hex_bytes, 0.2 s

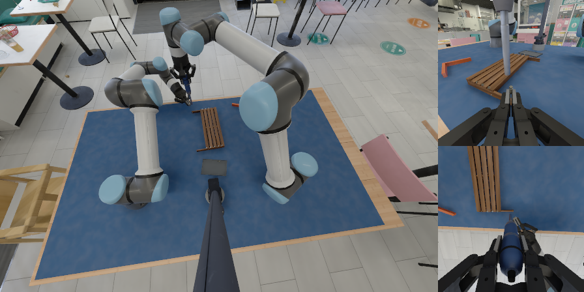R -182 563 667, 0 100 0, -98 0 -18, 30. L -215 776 700, 63 23 -75, -77 2 -64, 2. Camera 843, 0 90 43, 100 0 0

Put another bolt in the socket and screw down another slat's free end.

8007FE800800800801FF97EF7CA89E8098217CBFFF
